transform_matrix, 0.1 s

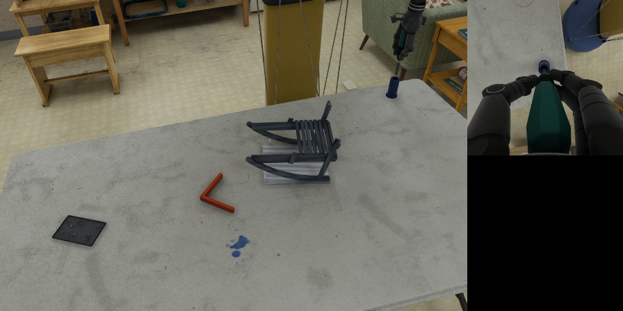R 531 227 209, -4 -9 -100, -96 27 1, 18, tips 0 -24 176, 15 16 177, -15 18 177. Base. Camera 1867 -725 1038, -74 12 -66, 22 97 -7
matrix: -0.267 -0.963 -0.037 0.531 -0.959 0.269 -0.092 0.227 0.098 0.011 -0.995 0.209; gripper: 0.018; thumb: 0.000 -0.024 0.176; index: 0.015 0.016 0.177; middle: -0.015 0.018 0.177
base: 0.000 0.000 0.000

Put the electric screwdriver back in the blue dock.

matrix: -0.267 -0.963 -0.036 0.530 -0.959 0.269 -0.091 0.227 0.098 0.010 -0.995 0.185; gripper: 0.003; thumb: 0.000 -0.003 0.167; index: 0.015 -0.001 0.169; middle: -0.015 0.001 0.170
